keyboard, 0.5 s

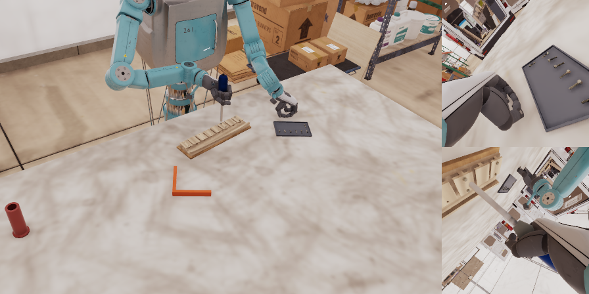R 74 888 1340, 27 5 -96, 96 1 27, 0, tips 37 63 103, 19 34 73, 6 33 72. L 344 1064 1500, -1 100 0, -96 0 -27, 0, tips 18 -39 106, 19 -52 108, 7 -44 69. Base. Camera 1060, 4 64 77, 100 -6 0

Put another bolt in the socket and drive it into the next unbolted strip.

L> thumb 0 4 1 index -1 -8 1 middle 0 0 2
